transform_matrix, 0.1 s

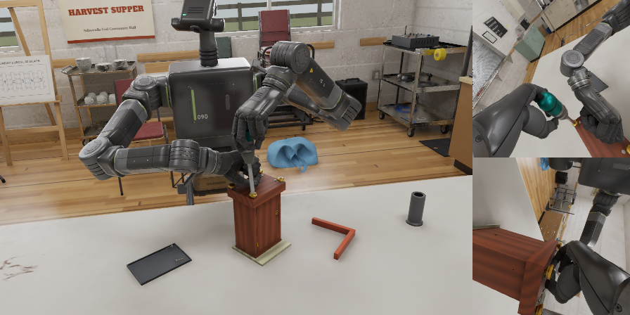R 474 86 197, 37 79 -50, -91 42 -1, 0, tips 17 39 105, 19 56 107, 7 44 68, -10 41 60, -22 40 55. L 530 57 331, 4 -3 -100, -50 86 -5, 15, tips 13 -32 123, 26 -73 126, 5 -53 120, -10 -41 56, -22 -42 51. Base. Camera 1331 -71 654, -91 10 -40, 13 99 -5
right matrix: -0.203 -0.908 0.367 0.474 -0.455 0.419 0.786 0.086 -0.867 -0.007 -0.498 0.197; gripper: 0.000; thumb: 0.017 0.039 0.105; index: 0.019 0.056 0.107; middle: 0.007 0.044 0.068; ring: -0.010 0.041 0.060; little: -0.022 0.040 0.055
left matrix: -0.862 -0.504 0.044 0.530 -0.506 0.862 -0.033 0.057 -0.021 -0.050 -0.999 0.331; gripper: 0.015; thumb: 0.013 -0.032 0.123; index: 0.026 -0.073 0.126; middle: 0.005 -0.053 0.120; ring: -0.010 -0.041 0.056; little: -0.022 -0.042 0.051
base: 0.000 0.000 0.000

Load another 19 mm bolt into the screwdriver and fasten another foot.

right matrix: -0.205 -0.908 0.365 0.475 -0.459 0.419 0.783 0.086 -0.864 -0.007 -0.503 0.192; thumb: 0.018 0.040 0.105; index: 0.019 0.055 0.106
left matrix: -0.863 -0.504 0.043 0.531 -0.505 0.862 -0.032 0.057 -0.021 -0.049 -0.999 0.330; gripper: 0.019; thumb: 0.013 -0.031 0.123; index: 0.024 -0.074 0.126; middle: 0.005 -0.056 0.121; little: -0.021 -0.042 0.051
